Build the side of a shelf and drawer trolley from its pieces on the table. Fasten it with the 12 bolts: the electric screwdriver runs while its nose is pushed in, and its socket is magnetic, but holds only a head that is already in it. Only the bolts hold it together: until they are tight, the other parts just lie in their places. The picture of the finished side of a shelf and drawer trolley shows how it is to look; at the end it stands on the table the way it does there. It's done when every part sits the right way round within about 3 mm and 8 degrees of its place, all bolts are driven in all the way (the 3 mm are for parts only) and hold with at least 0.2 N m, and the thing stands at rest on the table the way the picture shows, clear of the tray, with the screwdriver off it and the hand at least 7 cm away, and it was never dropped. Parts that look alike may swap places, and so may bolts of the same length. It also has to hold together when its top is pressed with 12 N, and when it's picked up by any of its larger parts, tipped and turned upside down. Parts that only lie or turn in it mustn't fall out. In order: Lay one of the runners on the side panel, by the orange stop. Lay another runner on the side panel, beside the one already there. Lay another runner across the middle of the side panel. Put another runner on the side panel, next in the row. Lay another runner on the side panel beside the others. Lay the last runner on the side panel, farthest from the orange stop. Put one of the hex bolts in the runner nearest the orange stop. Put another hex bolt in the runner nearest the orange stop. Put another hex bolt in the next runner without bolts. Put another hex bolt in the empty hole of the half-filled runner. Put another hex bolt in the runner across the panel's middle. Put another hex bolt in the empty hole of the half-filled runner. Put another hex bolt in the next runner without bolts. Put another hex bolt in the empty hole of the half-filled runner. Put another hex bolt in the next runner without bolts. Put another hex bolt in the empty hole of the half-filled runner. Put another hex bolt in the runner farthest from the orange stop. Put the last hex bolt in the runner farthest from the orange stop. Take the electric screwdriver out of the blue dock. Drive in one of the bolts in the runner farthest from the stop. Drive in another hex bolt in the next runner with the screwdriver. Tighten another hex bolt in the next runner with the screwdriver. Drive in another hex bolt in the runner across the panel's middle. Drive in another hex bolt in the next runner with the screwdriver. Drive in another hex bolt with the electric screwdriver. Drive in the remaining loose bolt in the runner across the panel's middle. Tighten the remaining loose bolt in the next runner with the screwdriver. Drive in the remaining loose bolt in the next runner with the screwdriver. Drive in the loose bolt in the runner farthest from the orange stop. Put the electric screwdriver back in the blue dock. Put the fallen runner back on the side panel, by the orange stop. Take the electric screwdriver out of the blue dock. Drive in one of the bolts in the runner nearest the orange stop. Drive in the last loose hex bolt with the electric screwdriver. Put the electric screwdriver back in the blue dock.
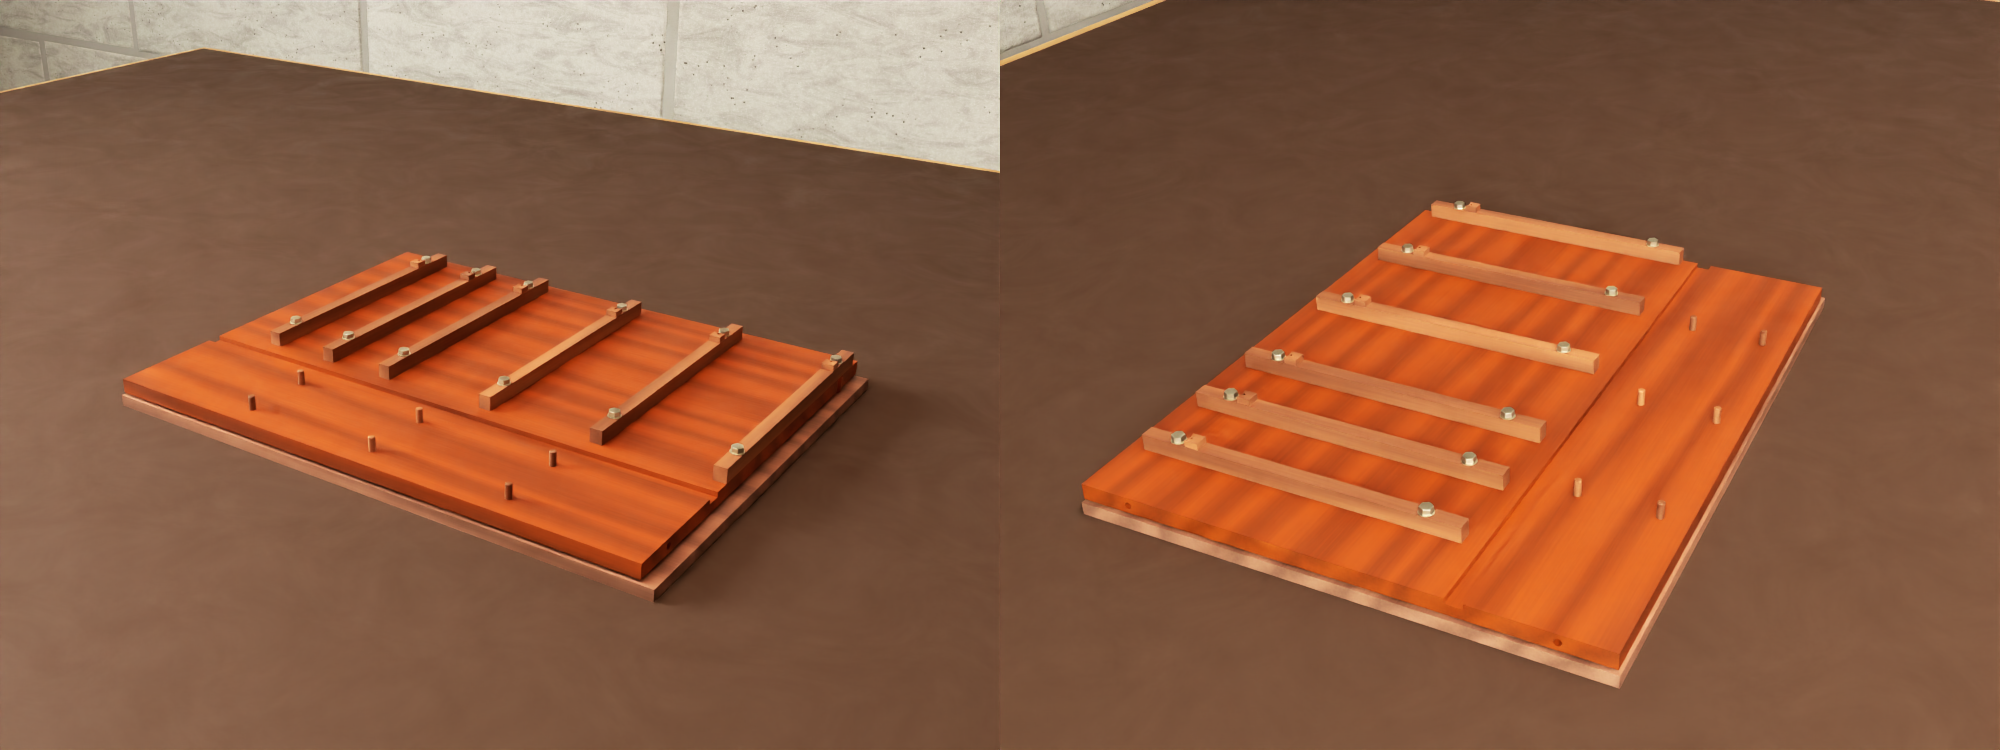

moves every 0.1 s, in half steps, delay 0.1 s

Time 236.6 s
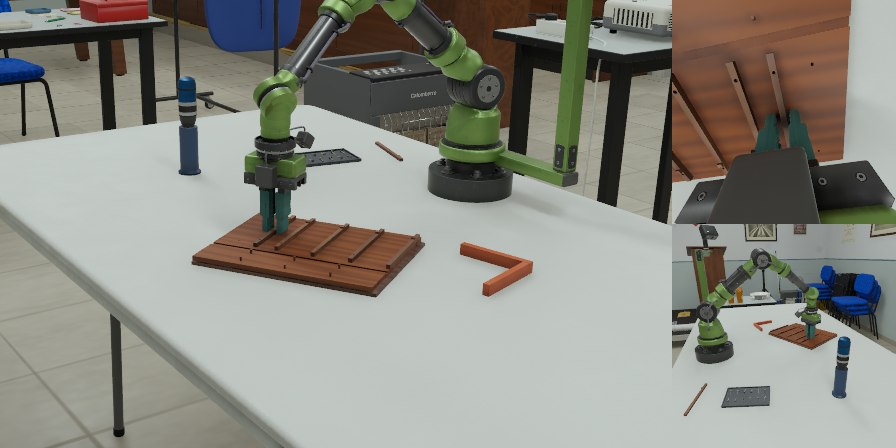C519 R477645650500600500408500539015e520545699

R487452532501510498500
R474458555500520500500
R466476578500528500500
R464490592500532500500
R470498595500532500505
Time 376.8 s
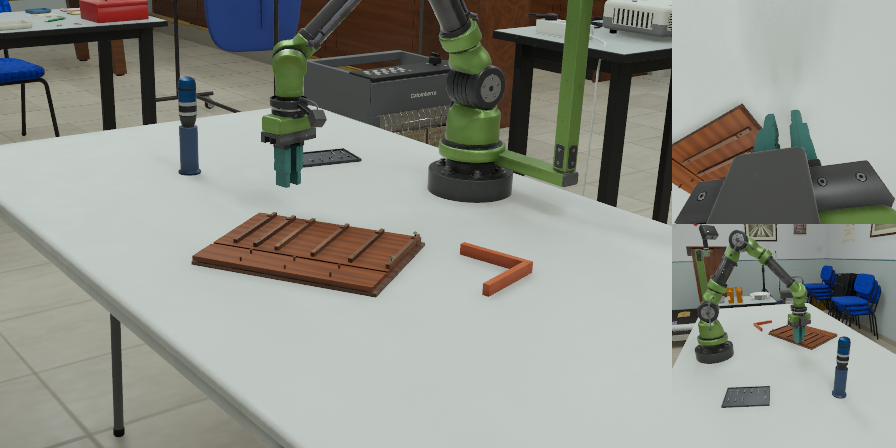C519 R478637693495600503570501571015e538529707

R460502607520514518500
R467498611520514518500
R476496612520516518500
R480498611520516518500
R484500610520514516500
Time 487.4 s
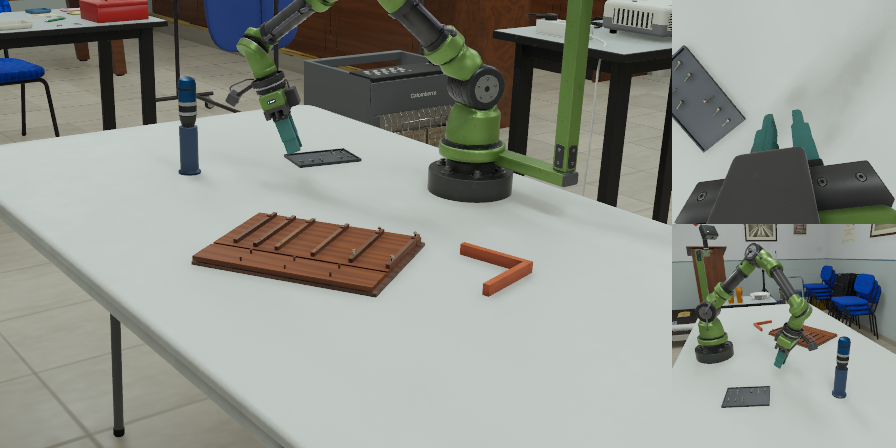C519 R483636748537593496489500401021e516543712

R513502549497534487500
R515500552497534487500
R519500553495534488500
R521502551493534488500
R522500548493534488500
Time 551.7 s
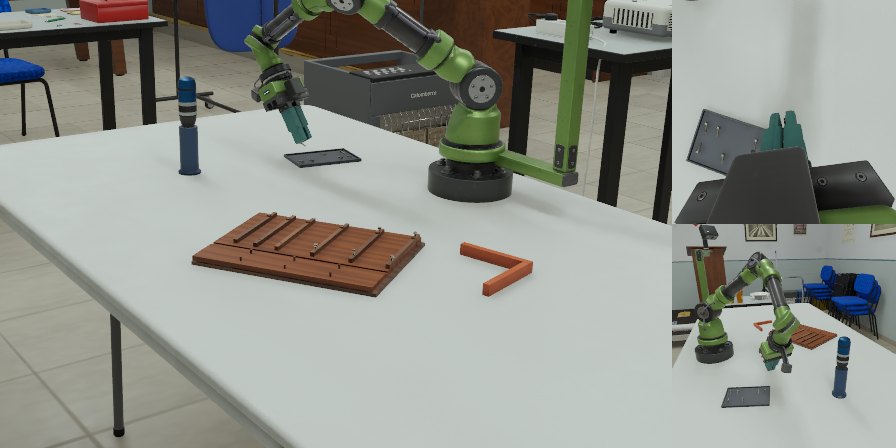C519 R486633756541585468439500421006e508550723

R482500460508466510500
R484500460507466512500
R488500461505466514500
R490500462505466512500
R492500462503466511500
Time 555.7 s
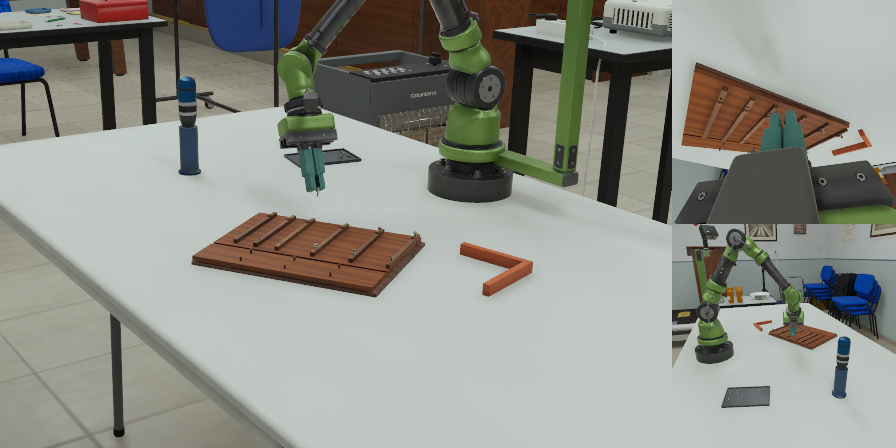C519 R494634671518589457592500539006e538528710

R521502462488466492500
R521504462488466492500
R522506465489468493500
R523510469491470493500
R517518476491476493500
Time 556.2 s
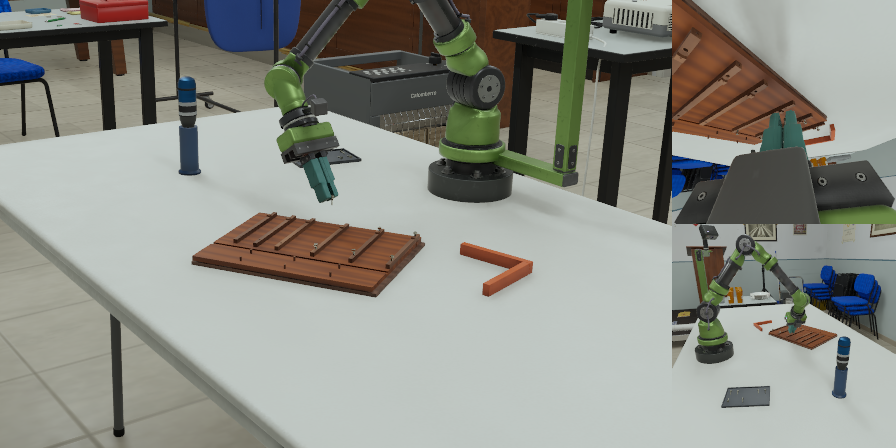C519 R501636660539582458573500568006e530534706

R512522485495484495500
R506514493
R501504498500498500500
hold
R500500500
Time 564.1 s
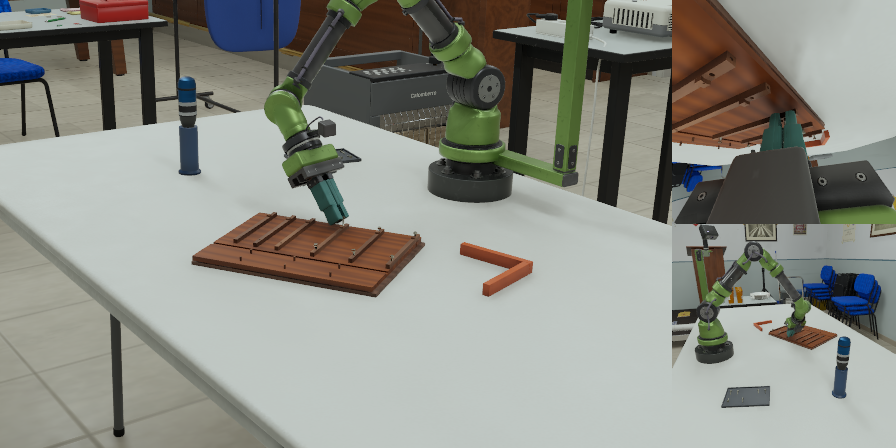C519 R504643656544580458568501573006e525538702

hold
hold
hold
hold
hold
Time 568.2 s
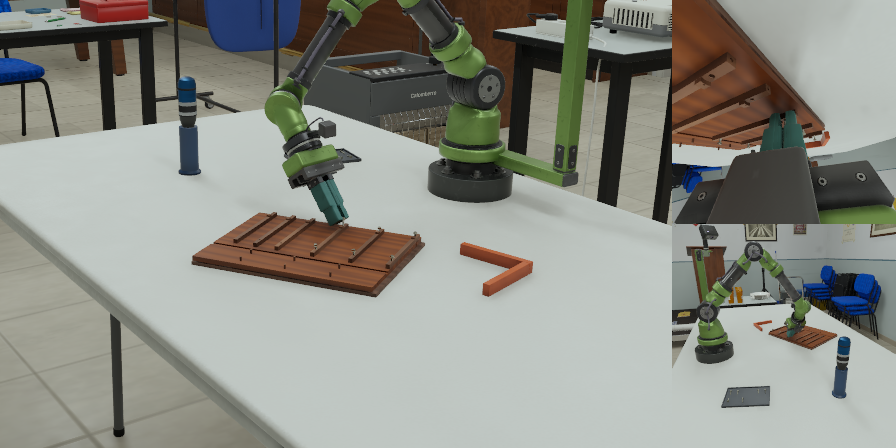C519 R504643656544580459568500573006e525538702

R504502499507500506500
R502502501505500505500
R500502500503500503500
R500500500502500501514
R500500500500500500506
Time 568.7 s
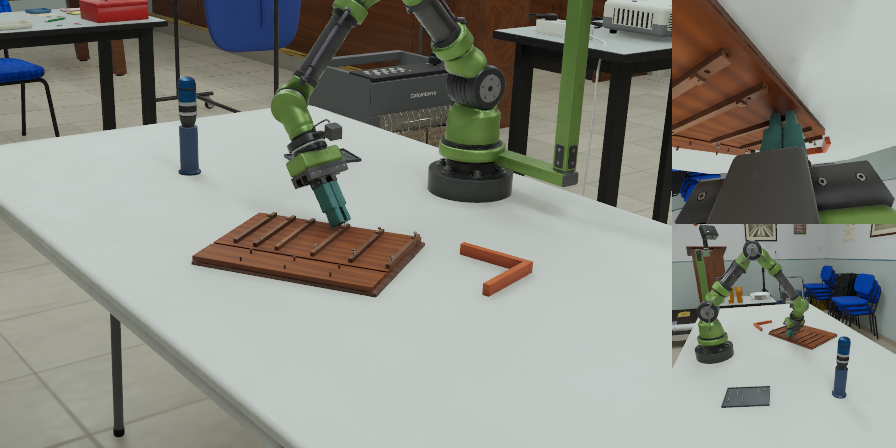C519 R505644656540583462568500573006e528537701

hold
hold
hold
hold
hold
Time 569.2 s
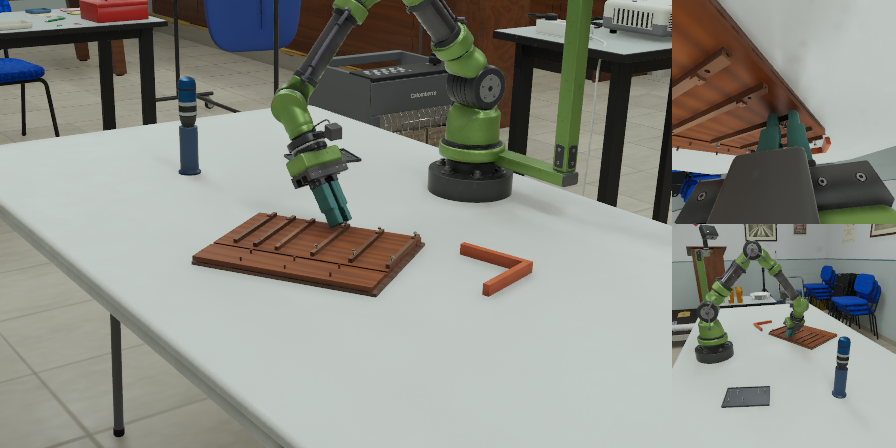C519 R505644656540583462568500573012e528537701

hold
hold
hold
hold
hold
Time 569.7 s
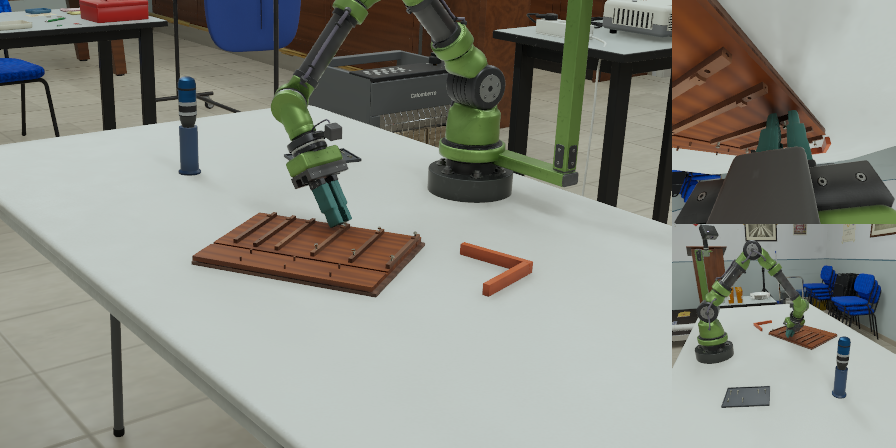C519 R505644656540583462568500573012e528537701

hold
hold
hold
hold
hold
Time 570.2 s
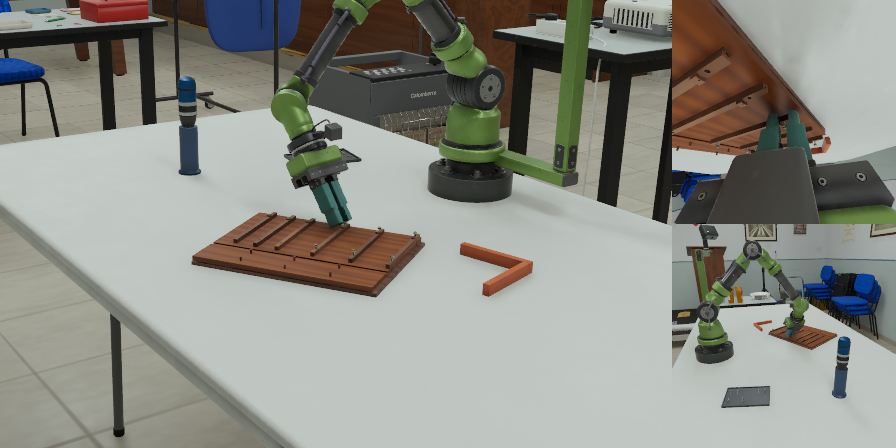C519 R505644656540583462568500573012e528537701

hold
hold
hold
hold
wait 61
R502492501
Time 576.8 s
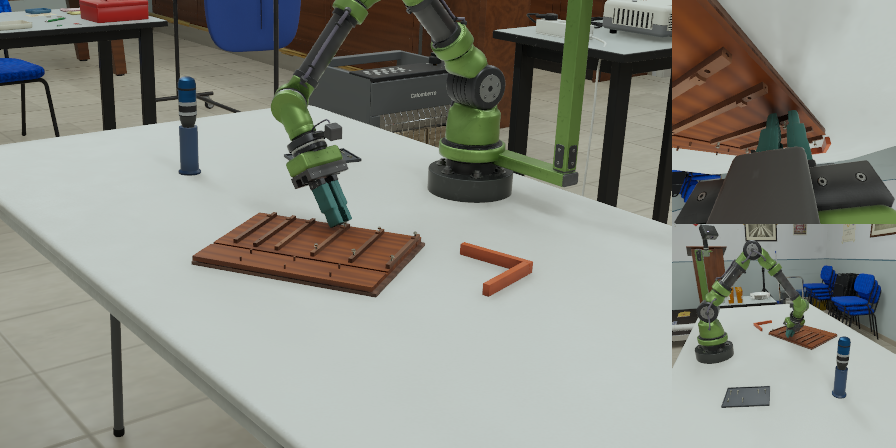C519 R505644656540583462568500573012e528537701

R504480501
R504474499
R502472499
R492472506502506501500
R481472517505516504500
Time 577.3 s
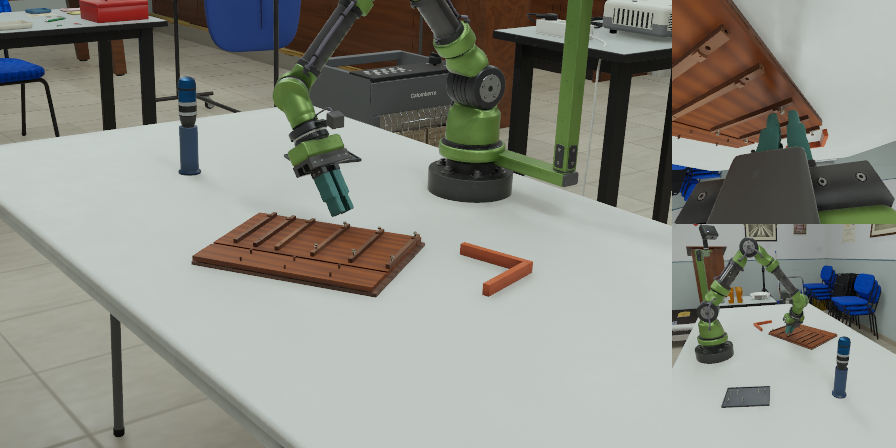C519 R505638656540583462568500573012e531535702

R471480529507526506500
R465492538508532508500
R463500544512534509500
R465500544512534508500
R468500547512534508500
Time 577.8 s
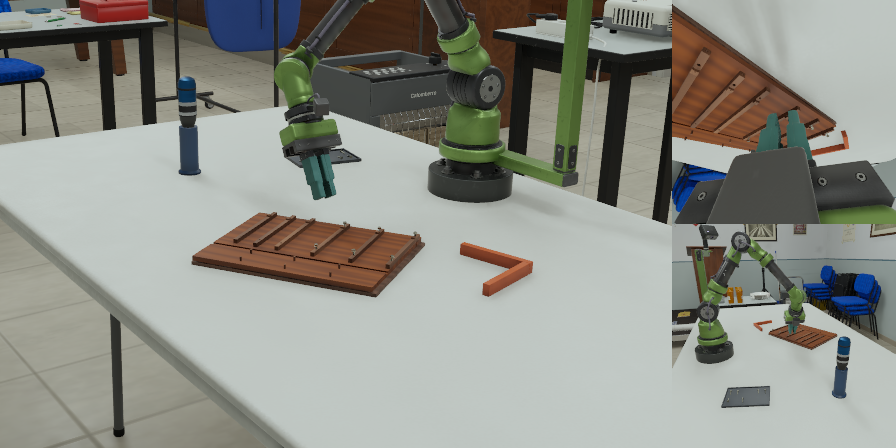C519 R497635665524589461585500552012e536530706

R471500552513536506504
R474498551513536506500
R474500551513536504500
R474502551513536504500
R476504549514534502497
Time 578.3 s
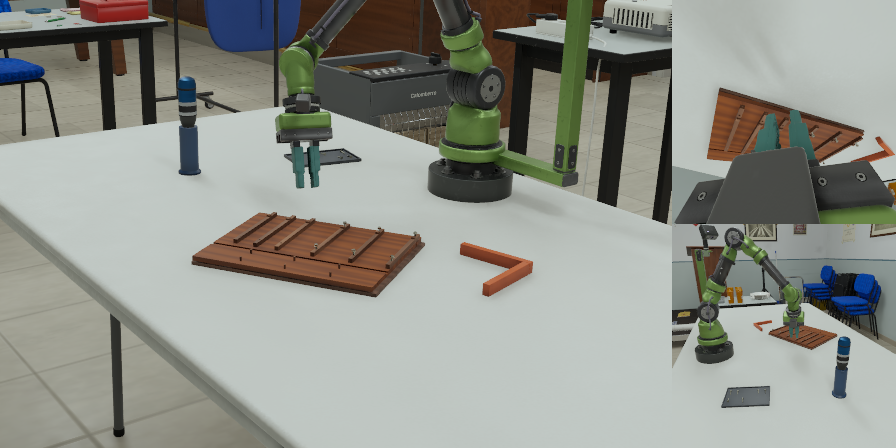C519 R489635679507594467598500521016e540527709

R476502549514534502500
R476502549514536502500
R478502548515536500500
R482500549515534498500
R484498550513534497500
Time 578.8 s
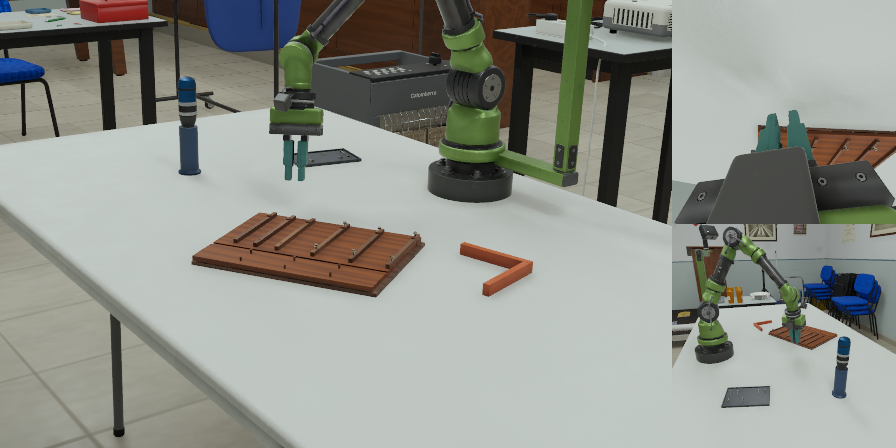C519 R483635693497598479599500487013e542526709

R486500552513536497500
R490502553513536497504
R492502552514534495500
R494502552514534494500
R494502552512534493500
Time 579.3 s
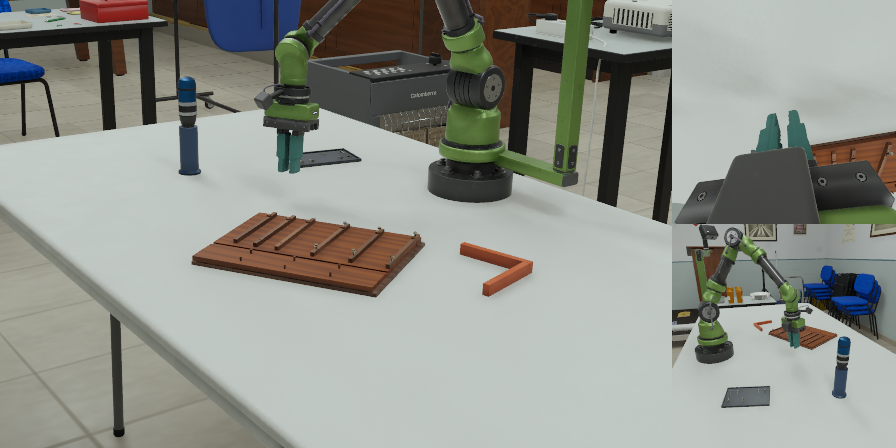C519 R480635709496600494588500452017e541528706

R494502552512536493500
R496500553510536492500
R498500553511534491500
R502500554511536491500
R502502554509536490503
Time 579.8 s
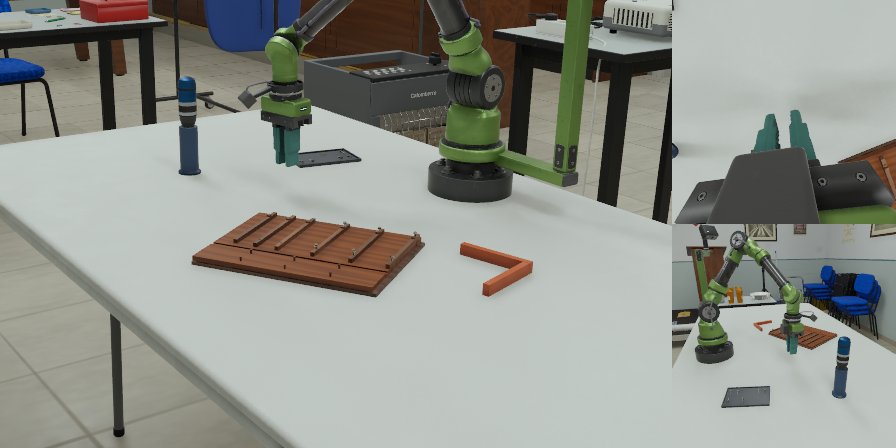C519 R479636722503600503570500428017e537530704

R500502554509534490500
R502500552508534488500
R505496549508536488500
R509496550508536488496
R511498551506534487500
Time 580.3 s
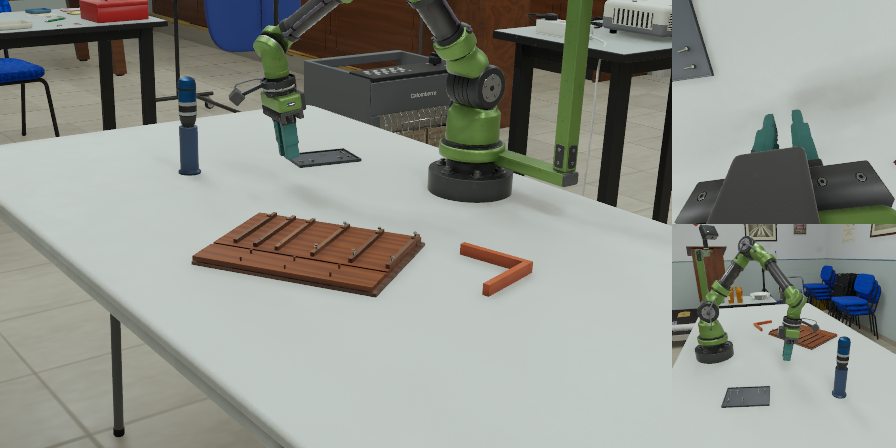C519 R481635737517598508539500408020e528536702

R511500551504534487500
R511502549504536487506
R513504549504536487500
R514502547501534488500
R512500547499534487500
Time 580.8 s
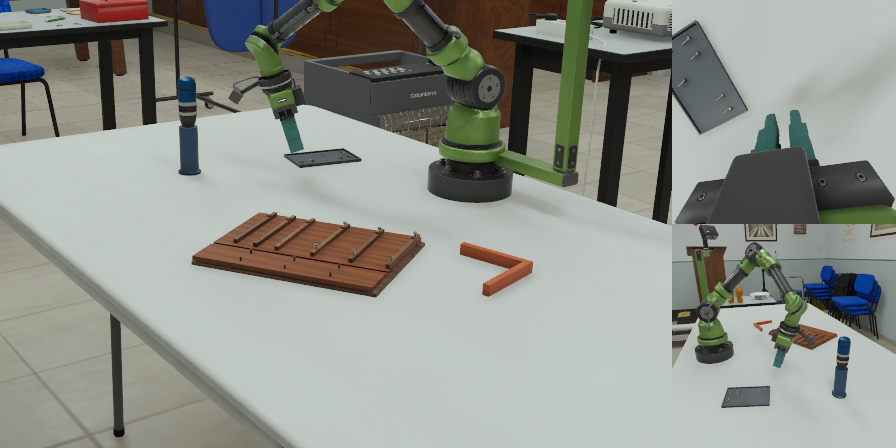C519 R484636749530595503509500400016e520541705

R513500545500534485500
R516502546500536485500
R519502545499536487500
R521500545497534487500
R519498545495534486500
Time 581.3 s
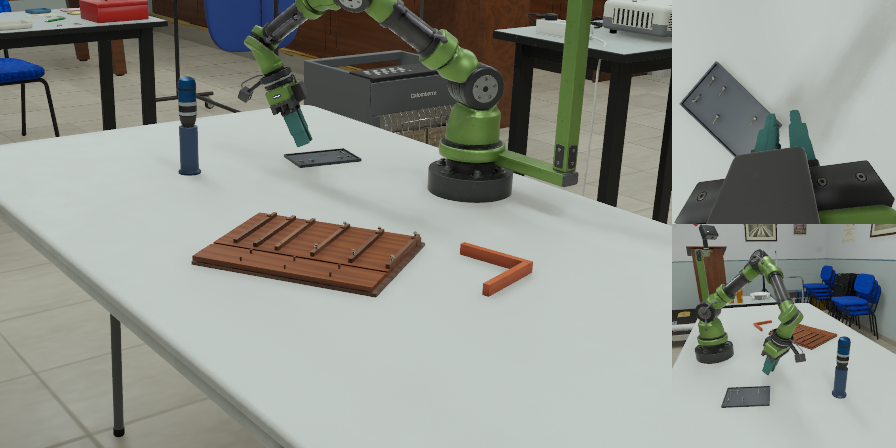C519 R488636762541591490476500403016e511548714

R519498545495536488500
R523498546495536488500
R525500544493534488500
R526500540493534488500
R529498539492534490500
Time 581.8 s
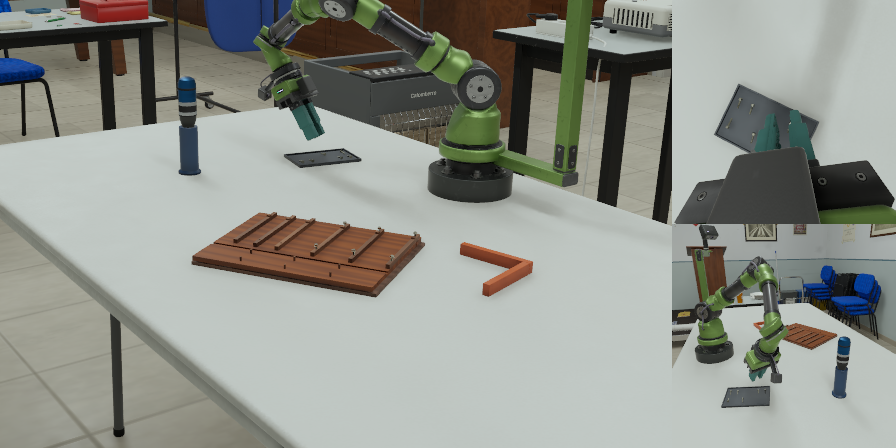C519 R494635774545584470446500416016e505554729

R531498540491536489500
R534500543491536489500
R534504543490534491500
R533510540489534493500
R531516540489534493500
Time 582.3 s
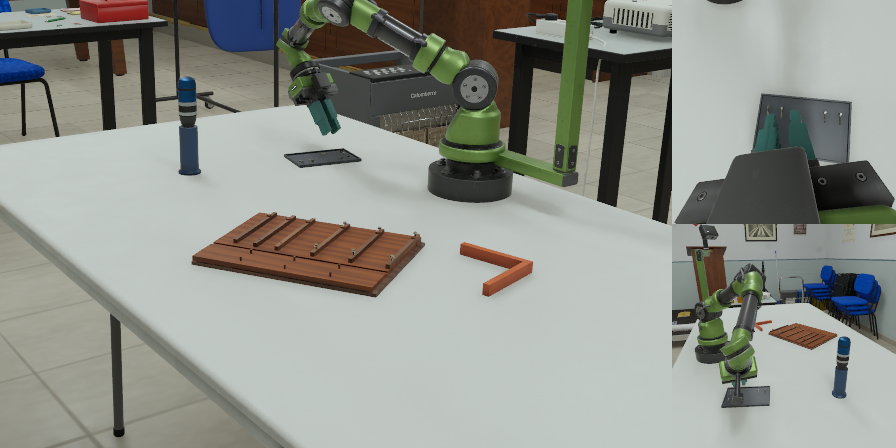C519 R503636786538575446419499442016e505561750

R524526532491528493500
R519536522493520496500
R511528513497510497500
R503512505498504499500
hold
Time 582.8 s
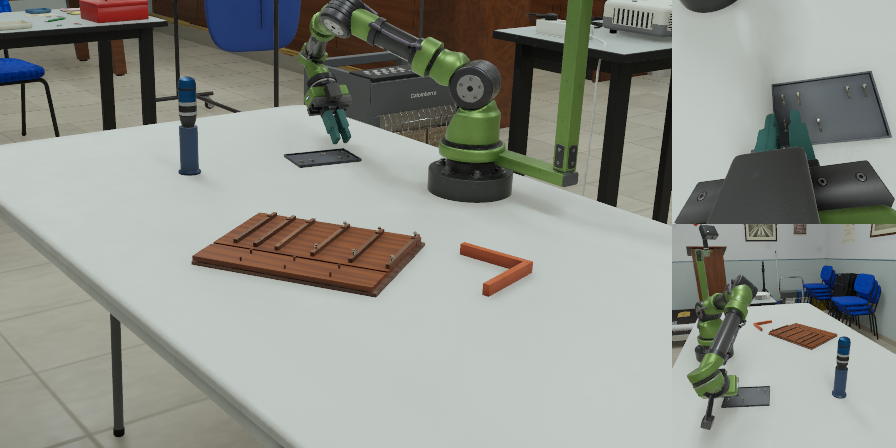C519 R507642791532571437411500455016e506567760

hold
hold
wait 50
R500504500500500500496
R504516499501498498500
R507524498501496498500
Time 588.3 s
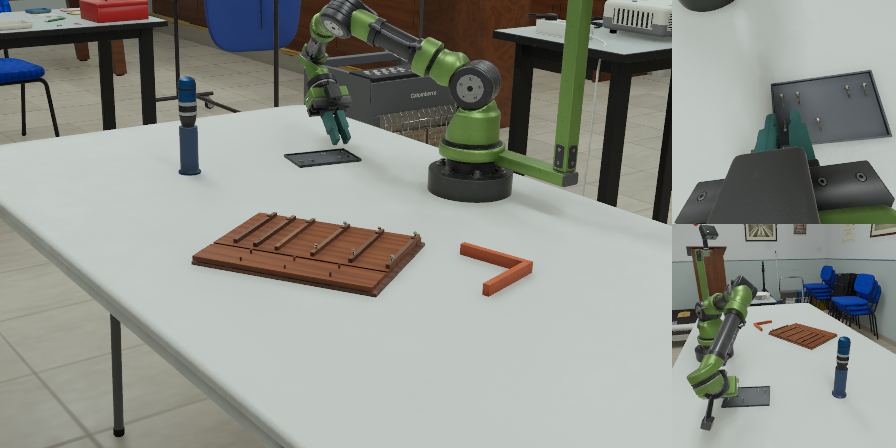C519 R507643791531571437411500455016e506568760

R503518497500498500506
hold
hold
R500500500
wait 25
R497500497
R493500496
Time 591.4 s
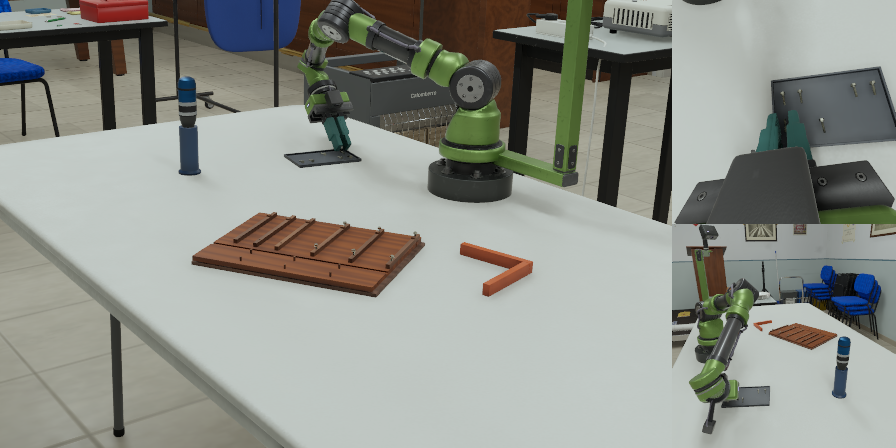C519 R508646791532571437411500454012e505570760

R493500496
R493500496
R493500496
R495500496
hold
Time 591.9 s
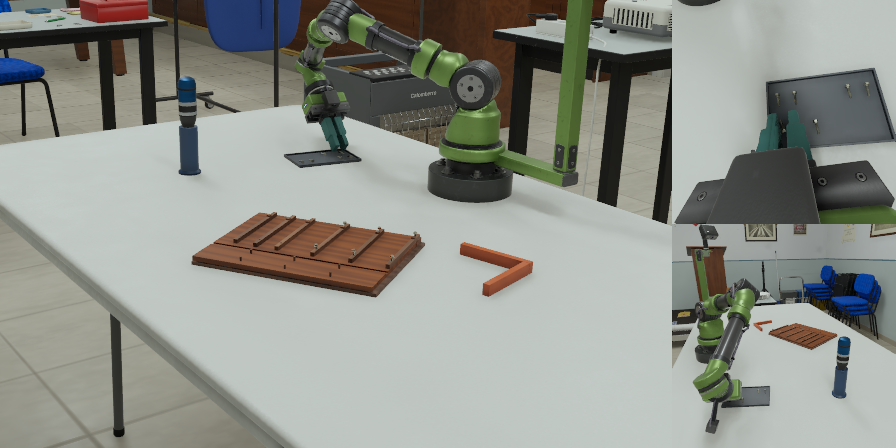C519 R506646790532571437411500454012e504570759

R498500499
hold
R500496500500496500505
R504484499500490500500
R504476499500484500504
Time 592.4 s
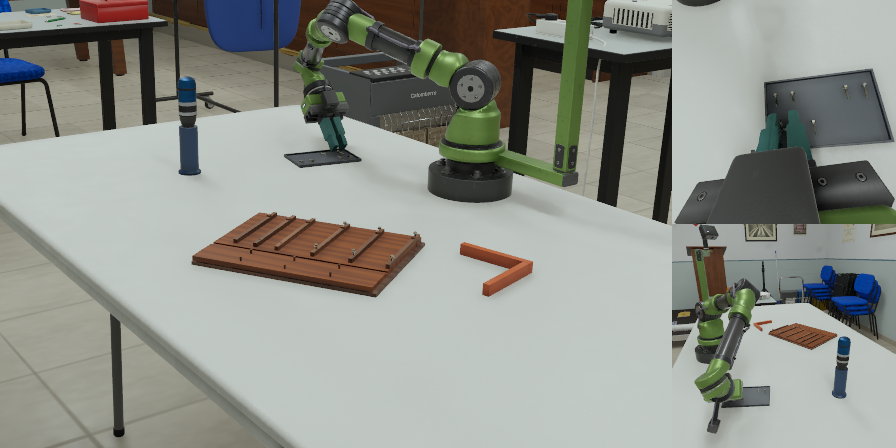C519 R506645789534571438412500452012e504569758

R503484503500480500500
R503494503500478500500
R503496503501480498500
R503498503500484500500
hold
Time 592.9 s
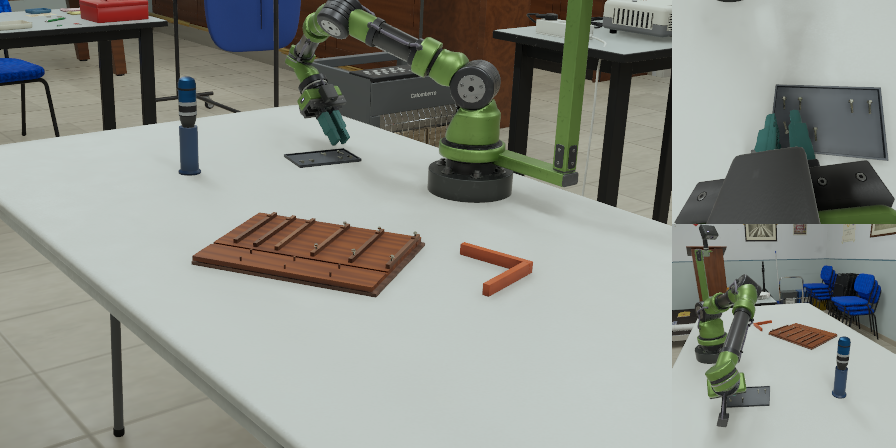C519 R507642790544571444421500438016e504567756

hold
hold
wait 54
R500504500500496500497
R500516500500488500500
R498522499500484500506
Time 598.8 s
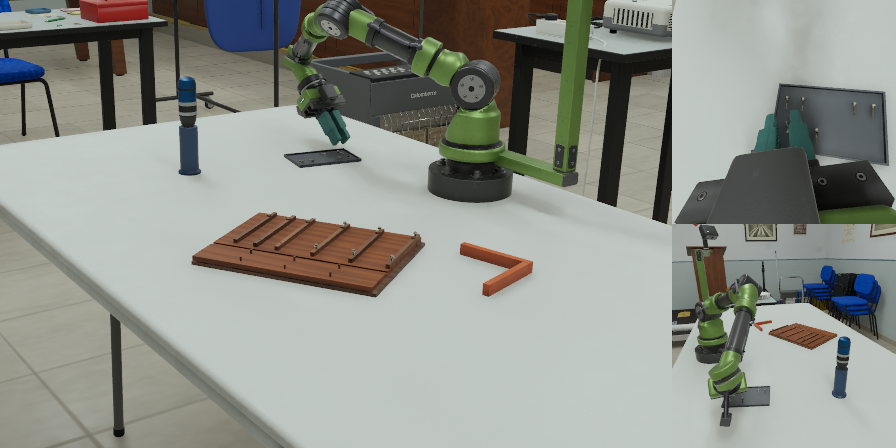C519 R507643790547571447425500434016e504568755

R498520499500486500500
R498514499500490500500
R498506499
hold
hold
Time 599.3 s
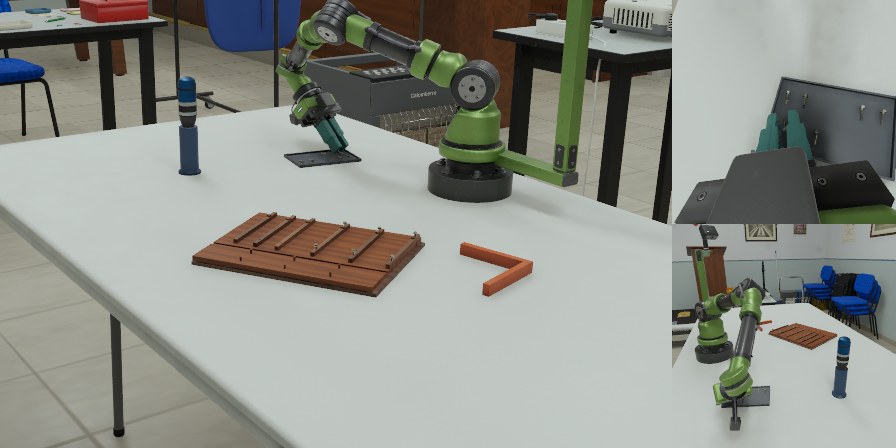C519 R507646790551571451431500427012e502570754

hold
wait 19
R502500501
hold
R502500501
hold
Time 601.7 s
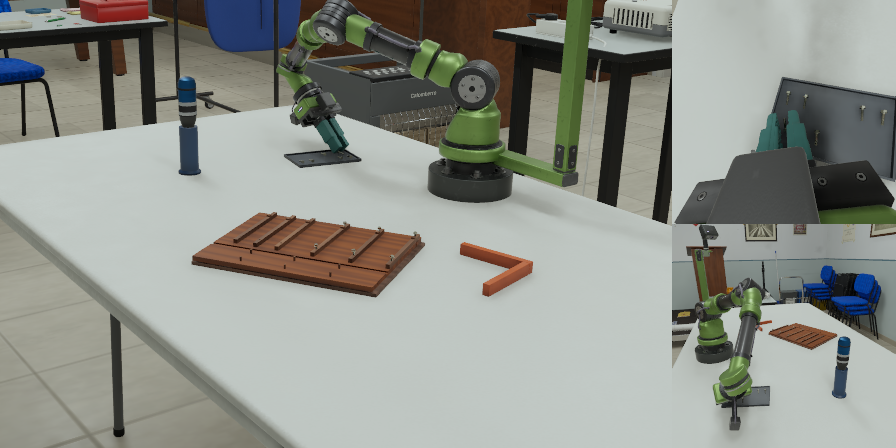C519 R507646790551571451431500427012e502570754

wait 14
R500500500500498500488
hold
hold
hold
hold
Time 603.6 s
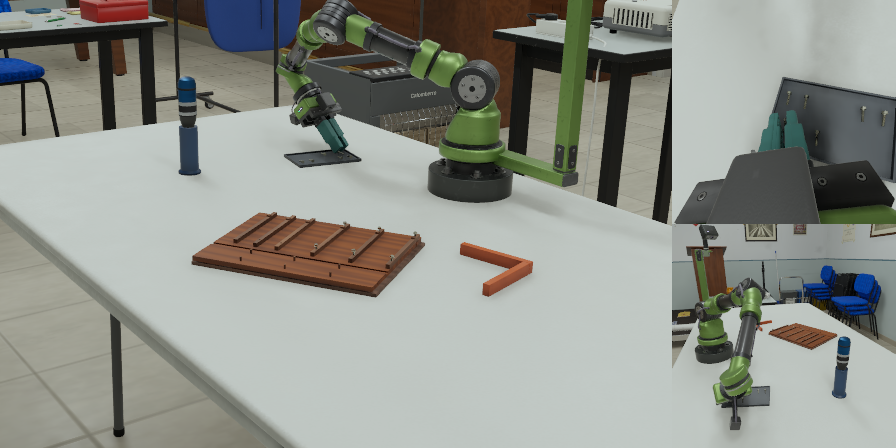C519 R507646790552571452432500427006e502570754

hold
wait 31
R495476495502496501500
R488444491503492503500e512454478
R476440483505482505500
R465458476506472508500
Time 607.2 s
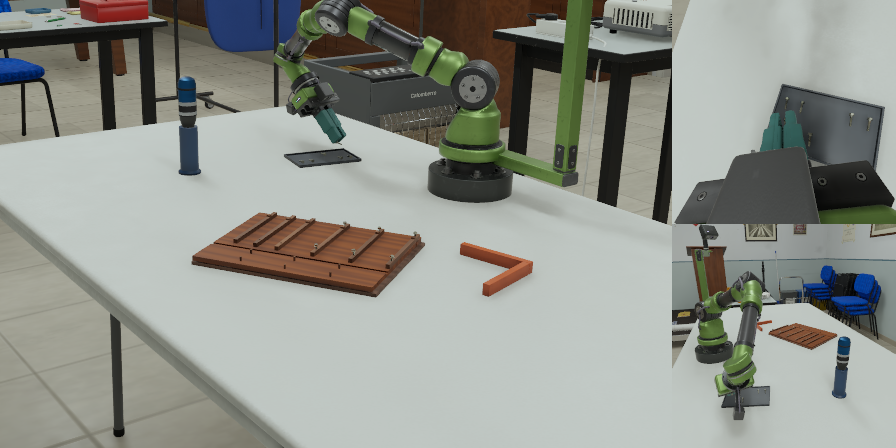C519 R505639789552573456435500424006e503565751

R460476472508466510500
R458488470507466512500
R458494470506466514500
R458496470506466514500
R460498466505468514500
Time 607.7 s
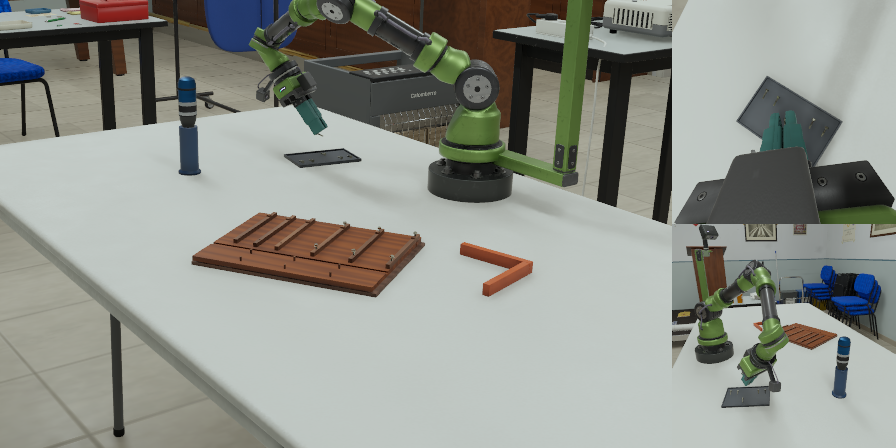C519 R493634780554582480465500406006e505556734

R461500462505468514500
R461500460502466515500
R462500458502466515500
R462500458500466515500
R466500459500466515500
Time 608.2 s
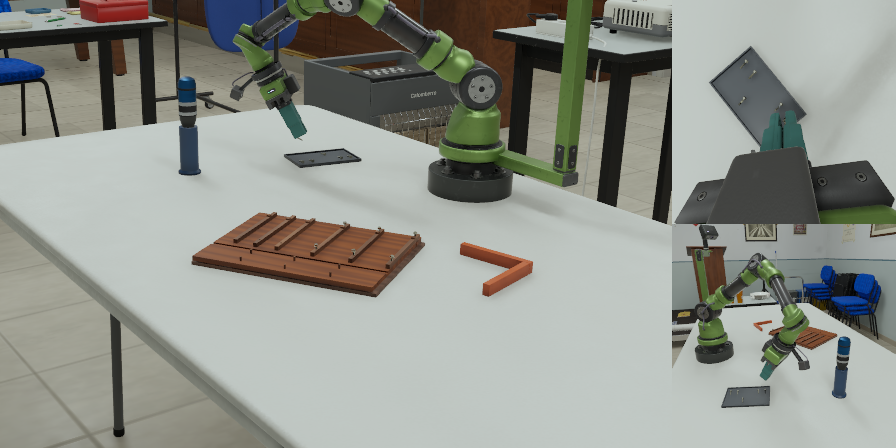C519 R483634769546589498497500400006e508550722

R466502457500466515500
R465502455498466514500
R466500451496468513500
R468498452496468513500
R470498452496466515500
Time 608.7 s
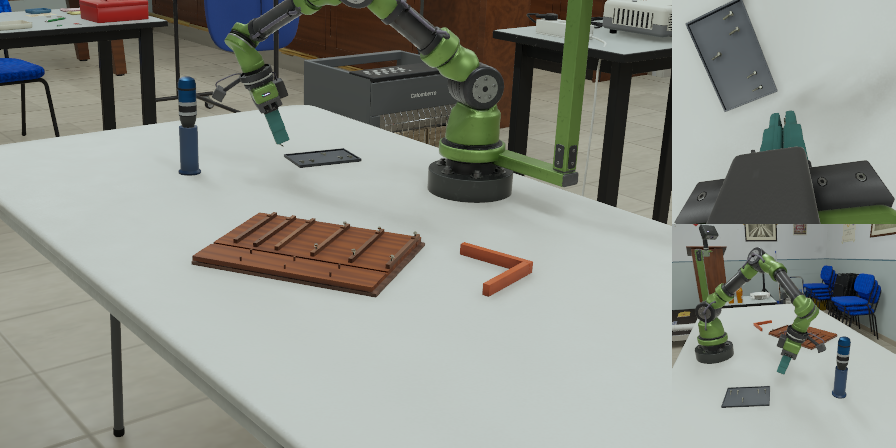C519 R474634757532594509528500404006e514545714

R473500449494466515500
R475500447494466513500e525478490
R475498447494466513500
R476496446492466512500
R476498446491468512500
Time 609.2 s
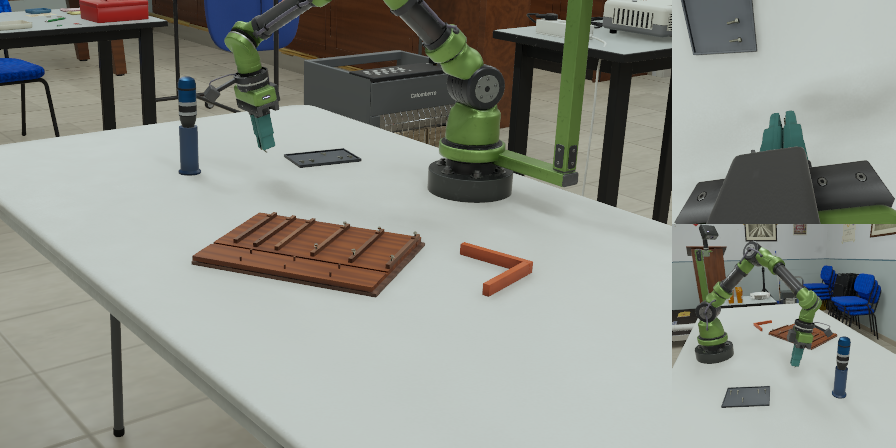C519 R467634744517598512555500416006e519541711

R477498446489468511500
R480498443489466511500
R483498441489466509500
R483500441489466509500
R483502441487466509500
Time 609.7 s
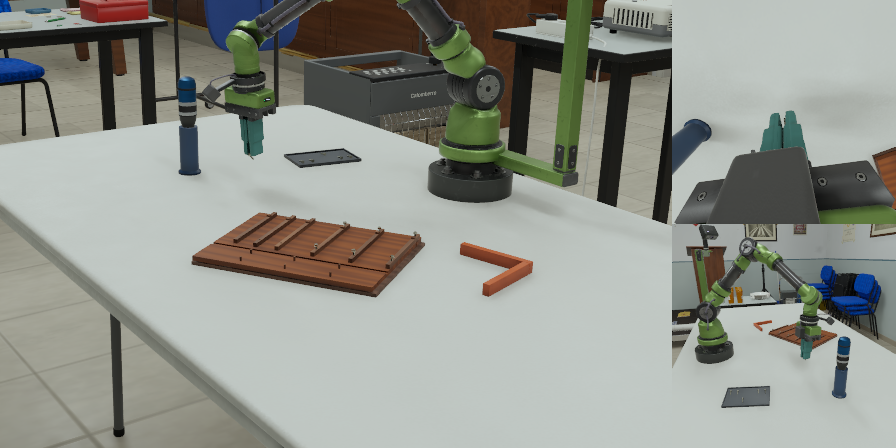C519 R461633727503600505580500440006e524536709

R486502444488466507500
R489502443488466507500
R492502438486466506500
R495502434486468506500
R495500434486468505500
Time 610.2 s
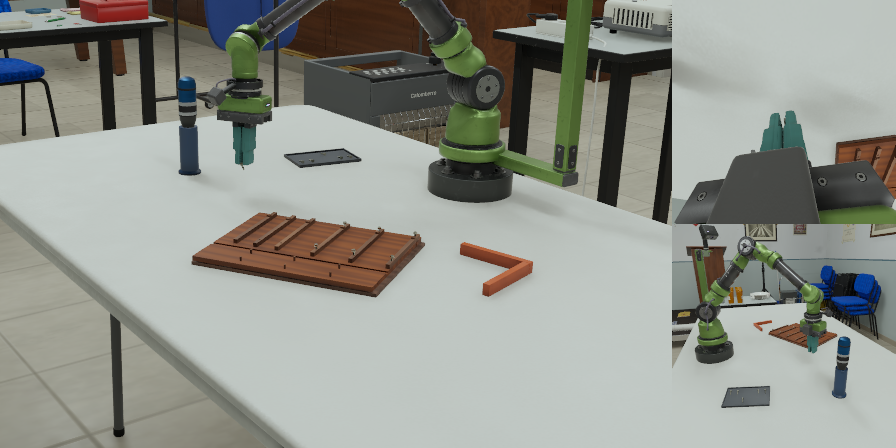C519 R458634712498600494594500466006e525536710

R495500434485466502500
R499500435485466502500
R502500434485466502500
R499500435485466502500
R501502436484468500500
